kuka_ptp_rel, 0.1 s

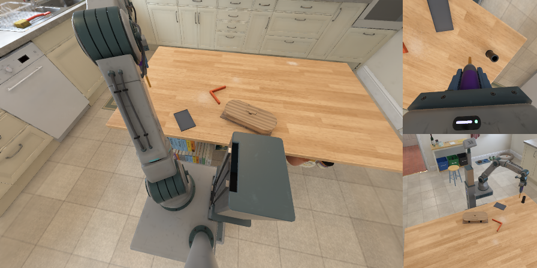R joints 59 29 -3 72 1 79 -5, 337 -500 280, 0 -1 -100, 84 54 0, 34. Torso joints 431. Base. Head -80 58. Camera -64 82 668, 9 -52 -85, -99 -17 0

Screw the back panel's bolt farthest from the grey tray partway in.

PTP_REL {A1 1.71, A2 -0.92, A3 -0.86, A4 1.73, A5 0.40, A6 -0.78, A7 -0.97}
GRIP(24.4)
